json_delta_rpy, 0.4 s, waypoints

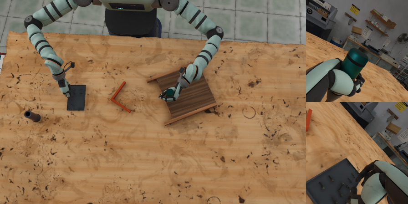R 635 -290 52, 1 5 -100, 98 18 2, 6, tips 15 26 91, 15 52 91, 5 36 62. L 667 205 165, 13 -97 -22, -99 -15 6, 0, tips 15 -43 100, 20 -45 105, 4 -33 98. Base. Camera 1035 175 1466, -25 -1 -97, -5 100 1

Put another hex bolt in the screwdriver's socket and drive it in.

{"right": {"position": {"x": -0.1, "y": -0.4, "z": -4.5}, "rotation": {"roll": 2.8, "pitch": 0.1, "yaw": -17.3}, "thumb": {"thumb_x": 0.0, "thumb_y": -0.8, "thumb_z": -0.1}, "index": {"index_x": -0.4, "index_y": -0.6, "index_z": 0.1}, "middle": {"middle_x": -0.1, "middle_y": 0.0, "middle_z": 0.1}}, "left": {"position": {"x": 0.8, "y": -0.1, "z": -6.1}, "rotation": {"roll": -1.1, "pitch": 0.5, "yaw": 0.0}, "thumb": {"thumb_x": 8.3, "thumb_y": -15.3, "thumb_z": -8.8}, "index": {"index_x": -4.2, "index_y": 19.8, "index_z": -10.7}, "middle": {"middle_x": -0.1, "middle_y": -0.6, "middle_z": 0.9}}}
